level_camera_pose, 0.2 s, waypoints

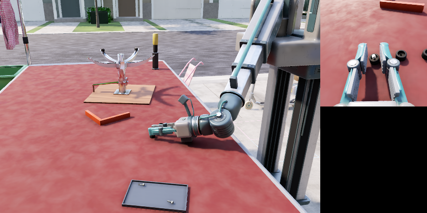R -18 427 879, -92 24 30, 33 10 94, 20. Base. Camera 456, 0 36 93, 100 0 0
R496607470408524530533510594020 B500500500

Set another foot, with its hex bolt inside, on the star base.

R497603469408524530533509594020
